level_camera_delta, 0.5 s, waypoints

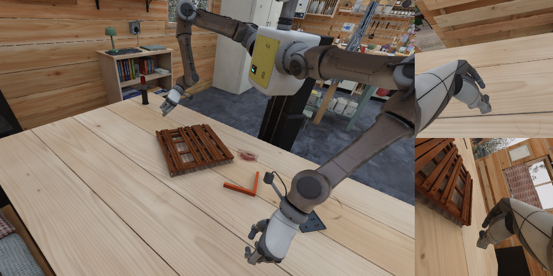R -194 501 902, -58 76 -28, 10 -27 -96, 1, tips 18 38 122, 19 63 124, 7 47 80, -11 44 71. L 162 520 255, -28 91 30, 33 -20 92, 8, tips 17 -33 123, 19 -68 124, 7 -47 80, -11 -43 71. Base. Camera 605, 5 57 82, 100 -9 0

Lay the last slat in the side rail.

R500500500500500500501t500499500i500501500m500500500r500500500 L590508414482485497501t500500500i500501500m500500500r500500500 B500500500
